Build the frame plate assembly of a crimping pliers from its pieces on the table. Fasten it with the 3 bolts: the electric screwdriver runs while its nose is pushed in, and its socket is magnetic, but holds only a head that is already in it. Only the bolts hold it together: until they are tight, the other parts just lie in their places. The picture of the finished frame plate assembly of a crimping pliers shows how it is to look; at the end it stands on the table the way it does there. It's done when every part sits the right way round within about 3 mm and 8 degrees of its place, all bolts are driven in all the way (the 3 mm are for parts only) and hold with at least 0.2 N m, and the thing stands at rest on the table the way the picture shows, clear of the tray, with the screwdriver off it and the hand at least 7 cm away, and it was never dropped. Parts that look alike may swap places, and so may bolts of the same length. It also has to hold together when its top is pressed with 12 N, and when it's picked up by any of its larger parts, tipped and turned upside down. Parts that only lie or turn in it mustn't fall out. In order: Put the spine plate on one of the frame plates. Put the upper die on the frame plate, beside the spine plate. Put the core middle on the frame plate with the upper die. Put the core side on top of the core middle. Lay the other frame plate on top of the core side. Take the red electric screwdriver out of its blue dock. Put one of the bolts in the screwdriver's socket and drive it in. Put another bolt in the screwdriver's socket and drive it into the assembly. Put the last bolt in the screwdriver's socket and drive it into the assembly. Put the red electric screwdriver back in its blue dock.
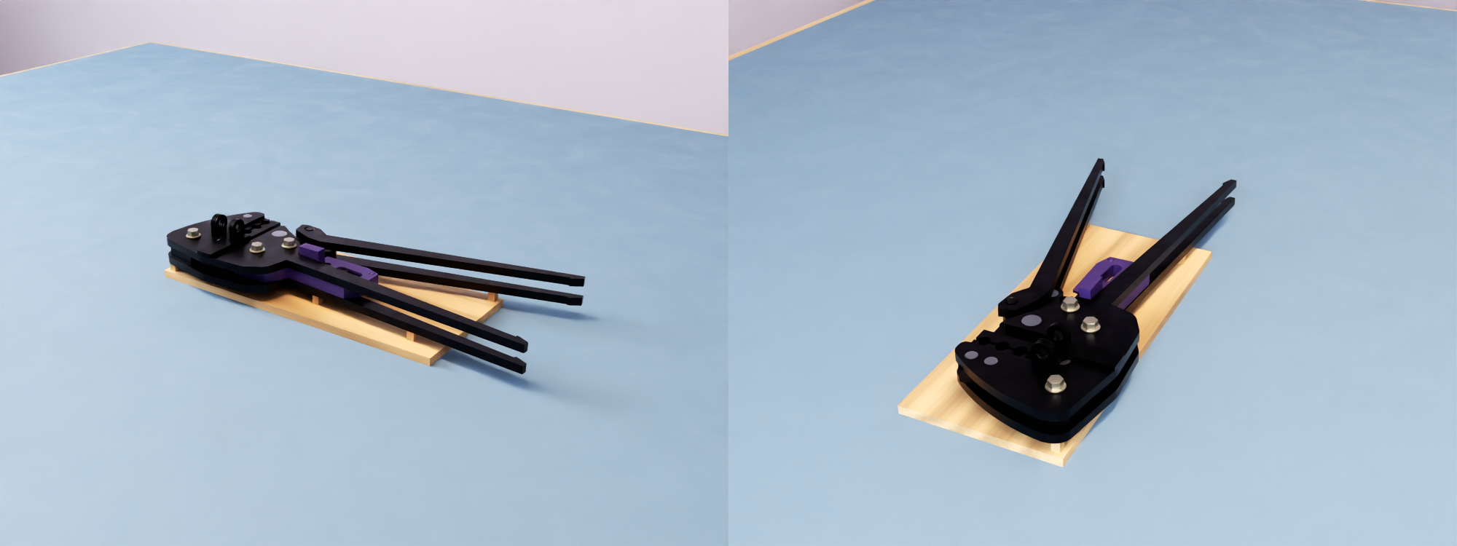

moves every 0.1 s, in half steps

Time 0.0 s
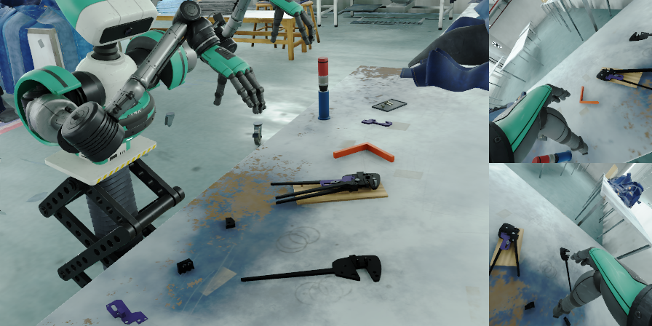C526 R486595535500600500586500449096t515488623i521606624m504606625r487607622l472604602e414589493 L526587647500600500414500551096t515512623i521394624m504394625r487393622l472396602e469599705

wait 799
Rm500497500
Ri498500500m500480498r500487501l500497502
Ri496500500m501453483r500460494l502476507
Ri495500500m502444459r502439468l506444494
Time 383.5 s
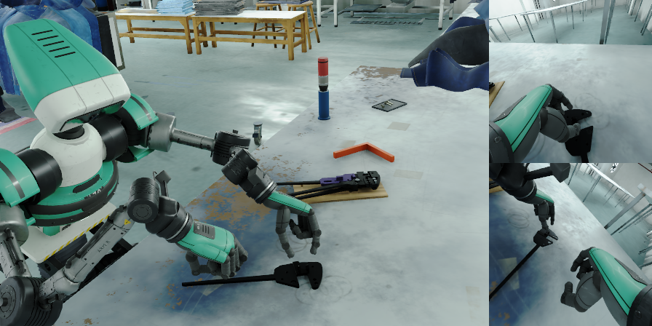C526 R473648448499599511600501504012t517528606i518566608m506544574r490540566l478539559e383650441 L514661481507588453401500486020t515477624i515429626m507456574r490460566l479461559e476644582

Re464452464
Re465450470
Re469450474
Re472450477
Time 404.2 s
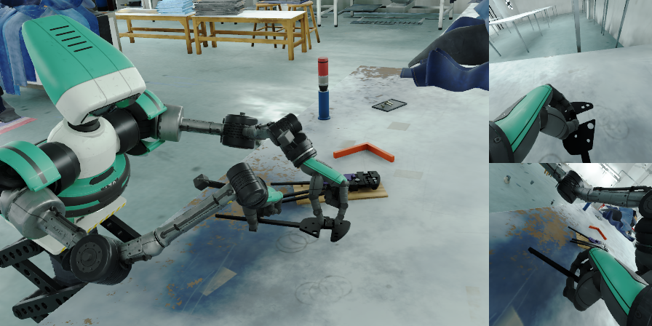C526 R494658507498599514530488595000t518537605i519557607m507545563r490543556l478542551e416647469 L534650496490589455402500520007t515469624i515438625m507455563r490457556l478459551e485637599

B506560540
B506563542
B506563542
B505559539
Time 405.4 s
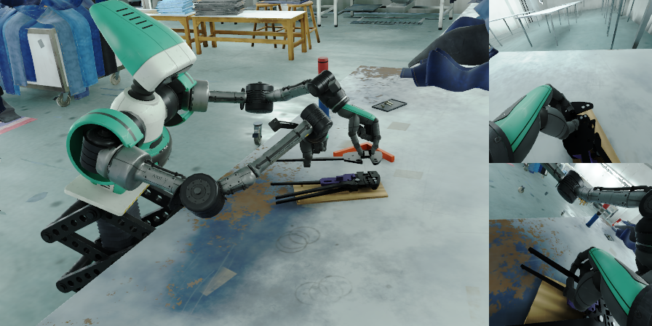C526 R528658577495599512509488599000t518537605i519557607m507545563r490543556l478542551e460647523 L569650574500589454400500499007t516469624i516438625m507455563r490457556l478459551e499637664

hold
hold
Li502515495
hold
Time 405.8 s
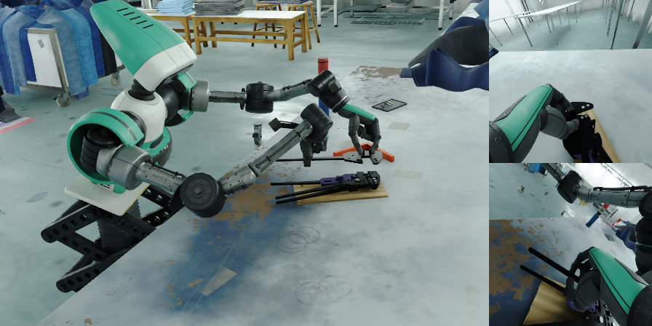C526 R528658577495599512509488599000t518537605i519557607m507545563r490543556l478542551e460647523 L569650575500589454400500499007t516469624i516438625m507455563r490457556l478459551e499637664

hold
hold
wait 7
R498504500 L498504500
R498514498 L498514498
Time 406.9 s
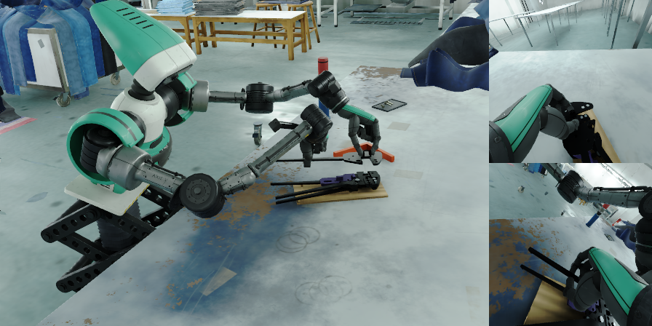C526 R528658577495599512510488599000t518537605i519557607m507545563r490543556l478542551e460647523 L569651574500589454400500499007t515469624i515438625m507455563r490457556l478459551e499637664

R496524496500502500500 L499524494500502500500
R496532496 L499528492
R496530496 L497528494
R496524496t502509496 L496522496
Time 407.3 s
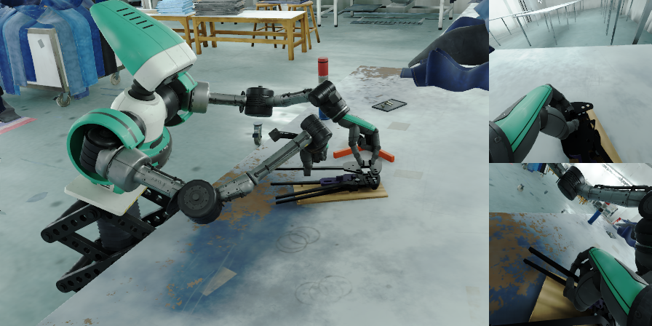C526 R528665576495599512510488599000t518537605i519557607m507545563r490543556l478542551e458650522 L569657573500589454400500500007t515469624i515438625m507455563r490457556l478459551e499640664

R498514498 L498512496500502500500
hold
hold
hold
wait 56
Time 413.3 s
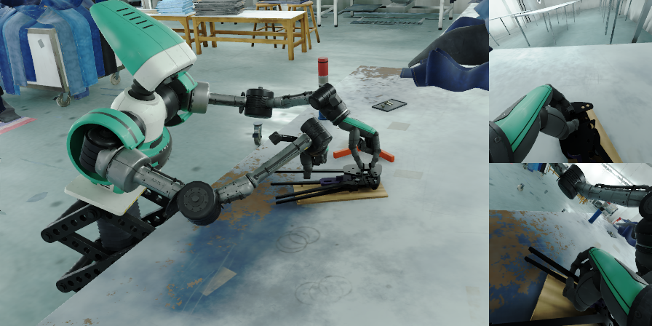C526 R528666576495599512510488599000t518537606i519556607m507545563r490543556l478542551e458651522 L569659572499589454400499501007t515469624i515438625m507455563r490457556l478459551e498641664

R498500504502500498500 L499498506502498498500
R499502508504498498500 L499498512504496498500
R499504512506496499500 L500500518506494499500
R500506514506494499500 L500502520506494499500
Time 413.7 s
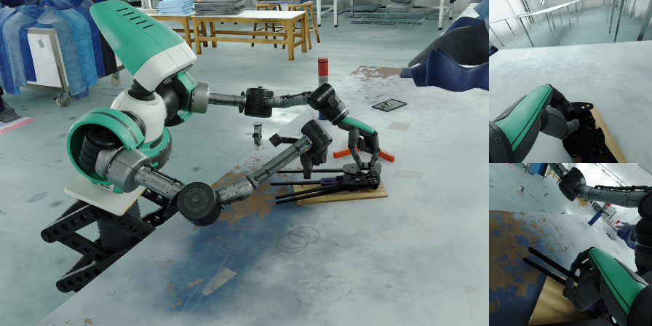C526 R528667578495599516508485598000t518537606i519556607m507545563r490543556l478542551e458652522 L569659575501590457400501498007t515469624i515438625m507455563r490457556l478459551e498641665

R501508510506494499500 L500504516506494499500
R499508506 L499506508
R498508502 L498506502
R498508500 L498506502
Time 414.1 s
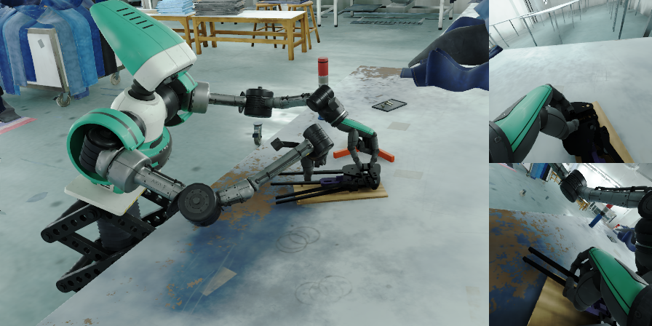C526 R528669579495598518506483598000t518537606i519556607m507545563r490543556l478542551e458653523 L569661577503591459400501496007t515469624i515438625m507455563r490457556l478459551e498641666

R500506500
L500500500
hold
L498496500
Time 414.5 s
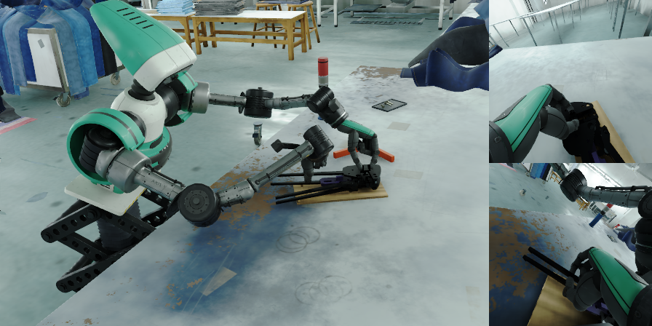C526 R528670579495598517506483598000t519537606i519556607m507545563r490543556l478542551e457654524 L569662577503591459400501496007t515469624i515438625m507455563r490457556l478459551e498642666

hold
hold
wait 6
Rt501509497
hold
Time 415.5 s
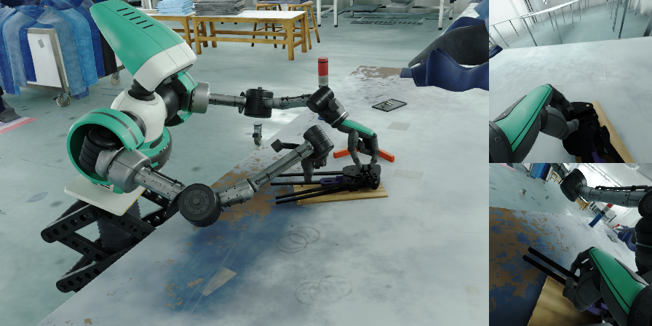C526 R528670579495598517506483598000t519537606i519556607m507545563r490543556l478542551e457654523 L569662577503591459400501496007t515469624i515438625m507455563r490457556l478459551e498642666

Rt501509496
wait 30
Rt501510495
R496498500 L496498500
R496500498 L496498496498502500500
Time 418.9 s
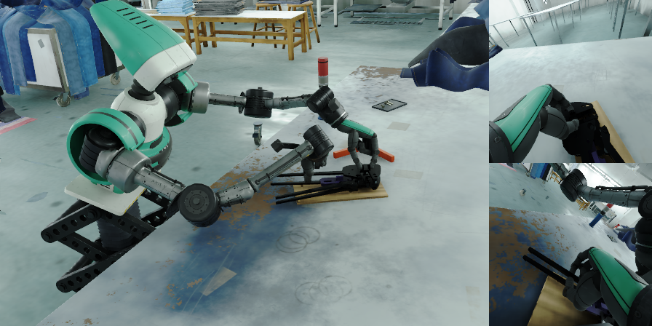C526 R528670579496598517506483598000t518537606i519557607m507545563r490543556l478542551e457654523 L569662577503591459400501496007t515469624i515438625m507455563r490457556l478459551e498642666

R496500496 L496498496
R496502496498502500500 L496498498
R496502498 L496500498
R496504500 L496502498
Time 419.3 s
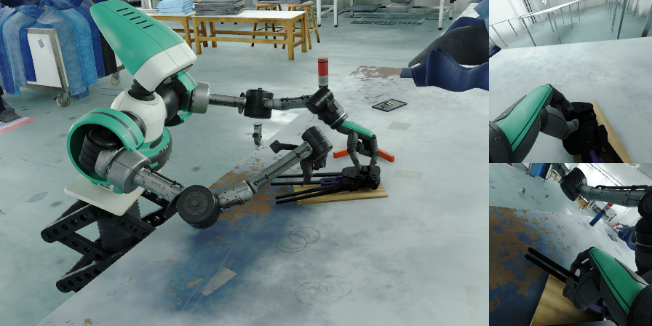C526 R528671578496599517507484598000t518537606i519557607m507545563r490543556l478542551e457654523 L568662576502591458400501497007t515469624i515438625m507455563r490457556l478459551e498642666

R496504500 L498502500
R496504500
R498504500 L500502502
R498504498 L500504500
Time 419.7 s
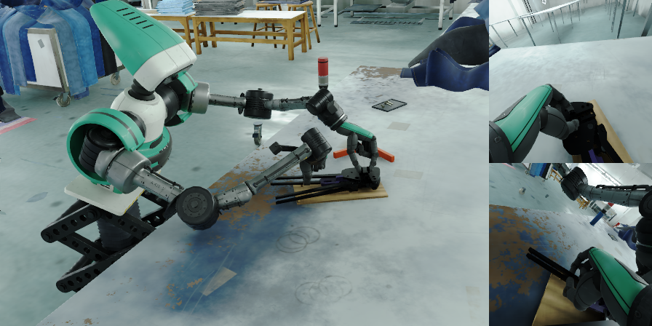C526 R527672578496599517507484598000t518537606i519557607m507545563r490543556l478542551e456655522 L568663576502591458400501497007t515469624i515438625m507455563r490457556l478459551e498643666

hold
R498500500
hold
Rt502509496
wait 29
Lt503484495
hold
hold
hold
hold
hold
hold
hold
Rt503510495
hold
hold
R498496502
R500492502 L500498500500500502500
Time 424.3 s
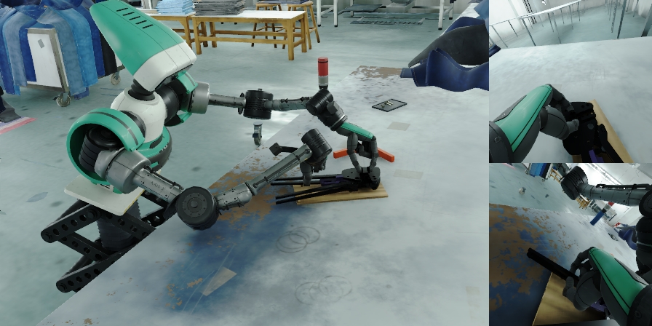C526 R527672578496599517507484598000t519537606i519557607m507545563r490543556l478542551e456655522 L568663576503591458400501497007t515469624i515438625m507455563r490457556l478459551e498643666

R500488504500500502500 L500494502
R500486504 L502492502500502502500
R502488504 L502490504500502502500
hold
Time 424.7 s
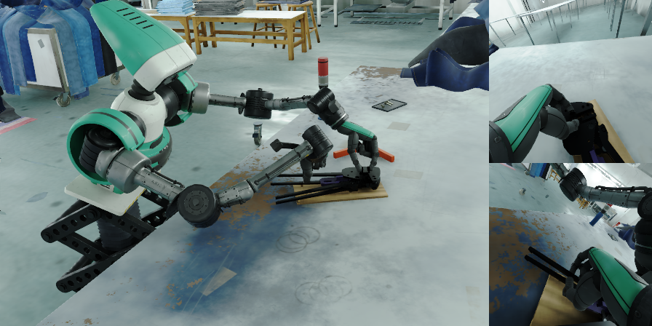C526 R528670578495599516507484598000t519537606i519557607m507545563r490543556l478542551e457654523 L568663576501591458400500498007t516469624i515438625m507455563r490457556l478459551e498643665

hold
hold
hold
R498498500t501509496
hold
hold
hold
hold
hold
hold
hold
hold
hold
hold
hold
Rt501510495
hold
hold
hold
hold
hold
hold
hold
hold
hold
hold
hold
hold
Lt502484495
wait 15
R498502498 L498496498498500498500
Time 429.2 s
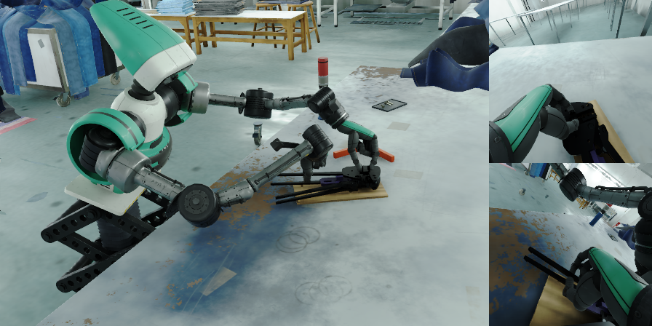C526 R528670578495599516508484598000t519537606i519557607m507545563r490543556l478542551e457654523 L569662576501591458400500498007t515469624i515438625m507455563r490457556l478459551e498642666

R498504498498500498500 L498498498
R498506498 L498500500498500498500
L498500500
R498504500 L498502500
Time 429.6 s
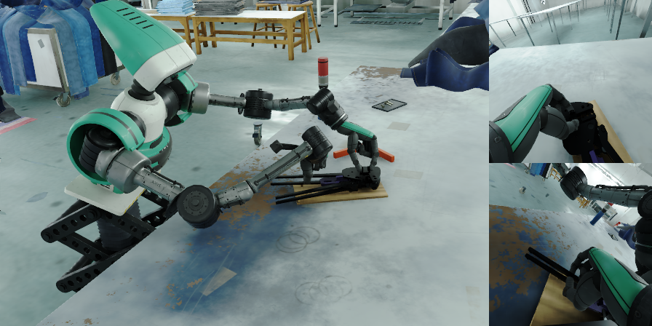C526 R528671578496599516507485599000t519537606i519557607m507545563r490543556l478542551e457654523 L568663576502590457400501498007t515469624i515438625m507455563r490457556l478459551e498643666

R498504500 L498502500
R496504500 L498502500
R496502500 L498500500
R498500500
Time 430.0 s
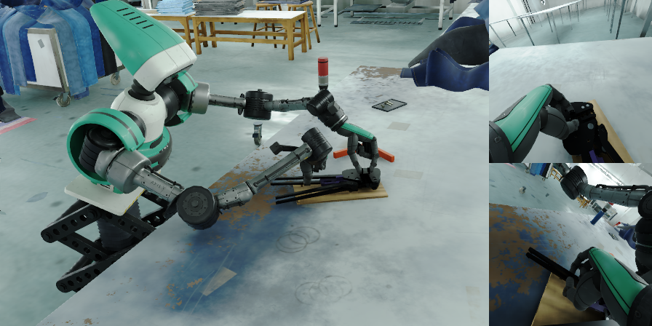C526 R528672578496599516507485599000t518537606i519557607m507545563r490543556l478542551e456655523 L568664576502590457400501498007t515469624i515438625m507455563r490457556l478459551e498644666

hold
hold
hold
hold
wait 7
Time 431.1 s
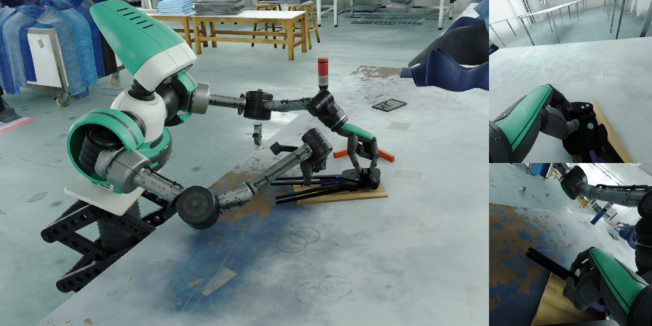C526 R528672578496599516507485599000t518537606i519557607m507545563r490543556l478542551e456655523 L568664576502590457400501498007t515469624i515438625m507455563r490457556l478459551e498644666

Lt503484495
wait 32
Rt502512494i501489493 Lt503481493i503518493
R498500500t503518489i503484489m500500501 L498498502t504472488i505527488
R498504500t502515492i500485490 L498502500t503478492i504521492
Rt500505498i496493496m500501500 Lt501493498i501507498
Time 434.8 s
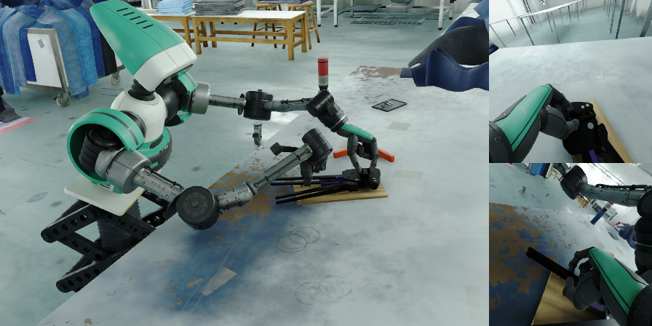C526 R528673578495599516508485599000t519538605i521556606m506545563r490543556l478542551e456655523 L568665576502590457400501498007t516468624i516438625m507455563r490457556l478459551e497644666

Rt500499500i500501500m500500499 Lt500501500i499499500
Rt499494502i499506502m500499501r500499501l500500501 Lt499507501i499495500m500500501r500501501l500500501
Rt500494502i500506502m500499501 Lt499507501i499495500
Rt499494501i499506501m500499503r500499503l501499502 L498504500t500506500i500495500m500501503r500501503l501501502
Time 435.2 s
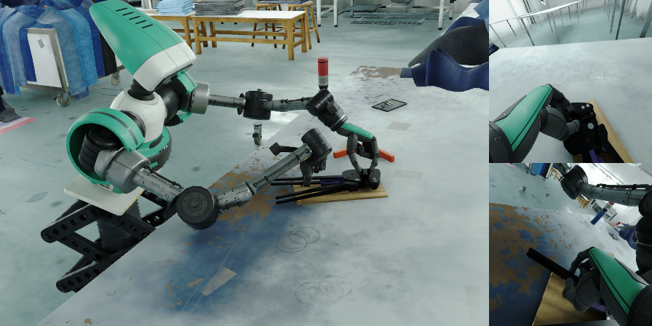C526 R527673578496599516507485599002t518535606i520559607m507544564r490542557l477542552e456655523 L568664576502590456400501498012t516472624i515435625m507455564r490458557l477459552e497644666

Rm500500506r500499505l501499504 Lt500505500i500495500m499501505r500501505l501501504
Rt499497500i498504500m500499507r500499505l501499504 Lm499500506r500501506l501501504
Rm500500506l500498505 Lm499500506r500500502l500501502
Rt500499500i499501500m500500505r500500505l500499504 Li500499501m500501505r500501504l500501504
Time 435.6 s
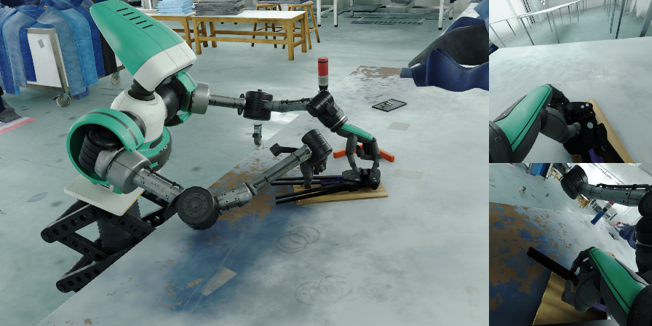C526 R527673578496599516507485599008t518530606i518564607m507543571r490540562l479540556e456655523 L568664576502590457400501498018t515476624i515430625m506456570r490459562l479460556e497644666

Rl500499503 Lm500501504
Rr500500503 Lm500500502
Lm500500501
Lr500500501
R498496500 L500498500m500500501
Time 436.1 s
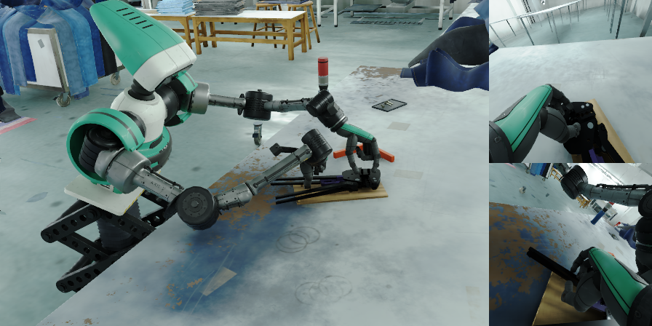C526 R527673578496599516507485599009t518530606i518564607m507544574r490540566l478539559e456655523 L568664576502590457400501498019t515477624i515429626m506457574r490460566l478461559e497644666

R498488500 L500488500l500500501e504488502
R500478500 L498476500
R500466502 L498464502
R500460502 L498458502
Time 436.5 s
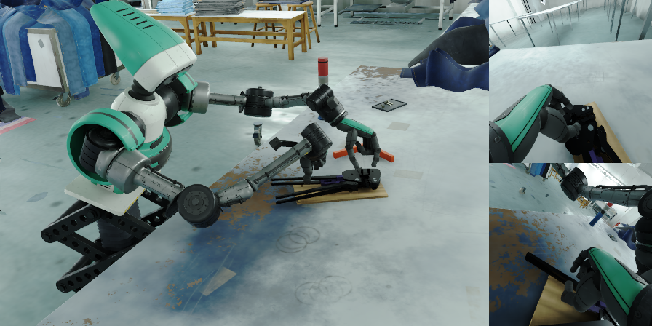C526 R527668578496599516507485599009t518530606i518564607m507544574r490540566l478539559e457654523 L568659576502590456400501498019t515477624i515429626m506457574r490460566l478461560e498641666

R500464502 L500462502
R500472500 L500472500
R500484500 L500484500
hold
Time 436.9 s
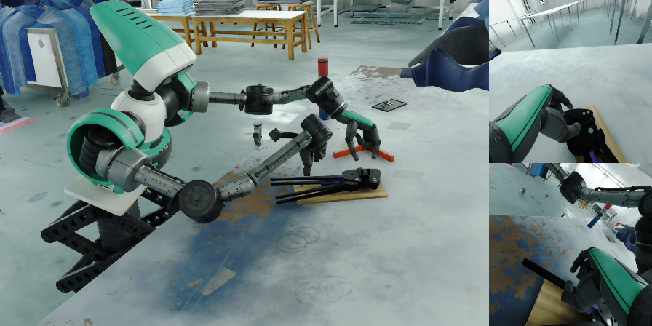C526 R528663578496599516507485599009t518530606i518564607m507544574r490540566l478539559e459651523 L568654576502590457400501498019t515477624i515429626m506457574r490460566l478461560e499639665

hold
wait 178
R500496500
R500490500
R498484500
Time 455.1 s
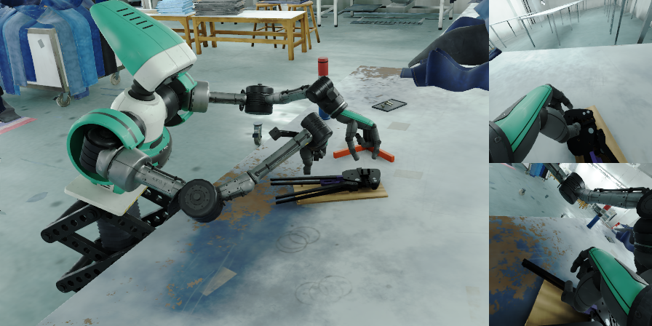C526 R528662578496599516507485599009t518530606i518564607m507544574r490540566l478539559e459650523 L568654576502590457400501498019t515477624i515429626m506457574r490460566l478461560e499639665

R498480500
R500482500
hold
hold
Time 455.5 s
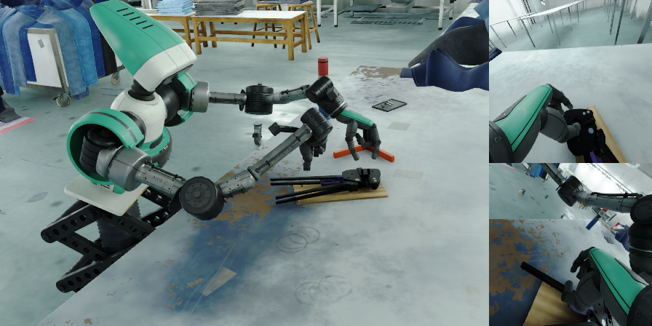C526 R528659578496599516507485599009t518530606i518564607m507544574r490540566l478539559e459649523 L568654576502590457400501498019t515477624i515429626m506457574r490460566l478461560e499639665

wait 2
R498498500
Ri500500501
Rt500495506i499506508m499500507r500499502
Rt500484516i499519517m498506526r500499518l501498509
Rt499468517i501534515m498531545r498518546l500504532
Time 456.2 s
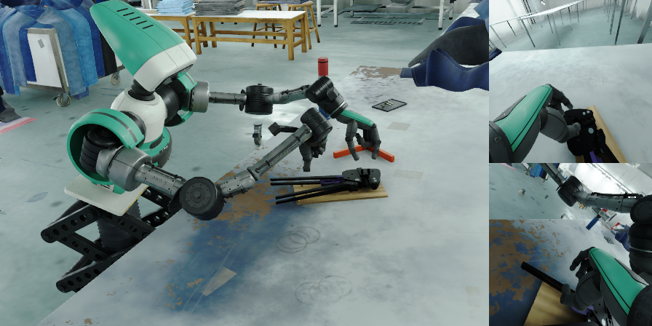C526 R528659578496599516507485599027t518520618i516578622m507545592r490538577l479537565e459649523 L568654576502590457400501498019t515477624i515429626m506457574r490460566l478461560e499639665

Rt500465510i503533507m496555542r497553552l495532548
Rt498475502i504520500m497547524r497564535l490560535
Rt498489499i503508499m502531507r500548510l491557512
Rt498496499m502516500r501519499l499531496
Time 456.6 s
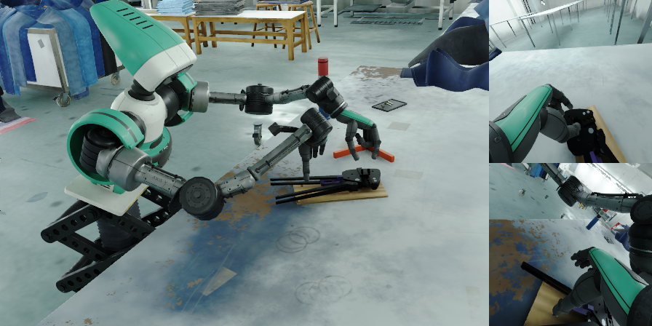C526 R528659578496599516507485599096t516489624i521606624m503599626r487602623l470596607e459649523 L568654576502590457400501498019t515477624i515429626m506457574r490460566l478461560e499639665

Rr501508499l502512495
Rl502507496
Rl500505497
hold
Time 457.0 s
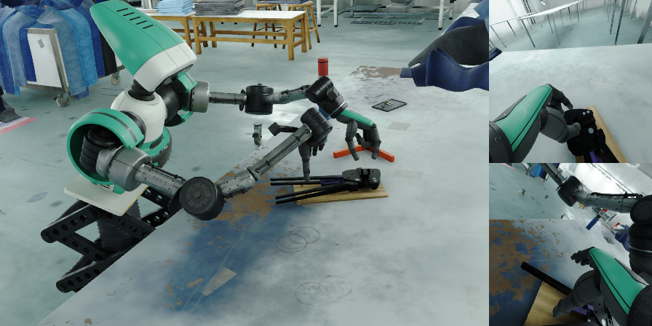C526 R528659578496599516507485599096t515488623i521606624m504606625r488607622l472604602e459649523 L568654576502590457400501498019t515477624i515429626m506457574r490460566l478461560e499639665

hold
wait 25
R500496500498502498500t500503501i500493501m500496500r500496500l500498502 L500494500
R498488502493506493500t500504501i500492501m500495500r500495500l500497502 L500482500
R494478503486512484500t500504501i500493501 L503468508
